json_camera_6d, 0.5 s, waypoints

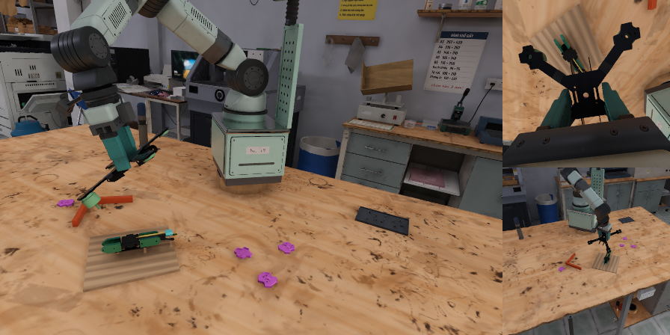R -269 -19 636, 20 89 41, -8 -41 91, 53. Camera 1220, 7 -93 -37
{"arm": {"position": [-0.269, -0.019, 0.636], "rotation": [-0.976, 0.216, 0.012, -0.079, -0.407, 0.910], "gripper": 0.053}}

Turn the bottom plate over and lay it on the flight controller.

{"arm": {"position": [-0.211, 0.066, 0.664], "rotation": [-0.894, -0.142, -0.425, -0.331, -0.430, 0.840], "gripper": 0.043}}
